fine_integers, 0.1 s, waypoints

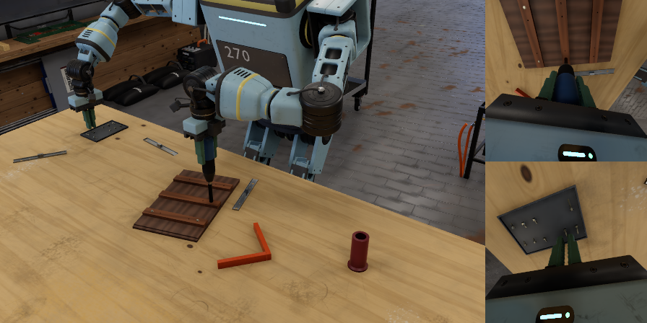R 311 -590 34, 0 0 -100, 100 -9 0, 8. L 404 84 167, 0 0 -100, -100 0 0, 35. Base. Camera 1262 930 836, -66 -56 -50, -63 78 -3
31063,-59026,3410,23163,21215,-8,776,40425,8365,16652,22243,-22160,-45,3531,0,0,0

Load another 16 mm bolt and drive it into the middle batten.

31054,-59007,3446,23164,21216,-6,888,40429,8369,16344,22255,-22154,-31,38,-10,-21,1
